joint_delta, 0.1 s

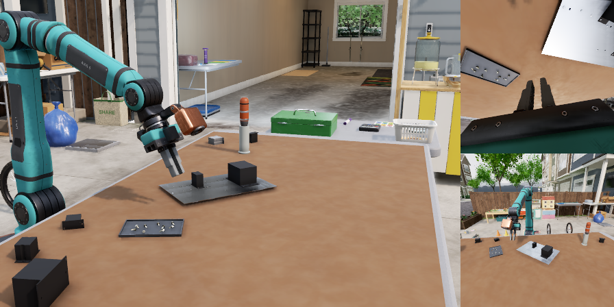R joints 19 -5 118 2 39 -3, 652 -196 108, 45 -13 -88, 29 96 1, 14. Camera 1116 -1372 475, -25 94 -25, 97 26 0

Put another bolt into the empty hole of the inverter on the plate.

R499497516393457678500
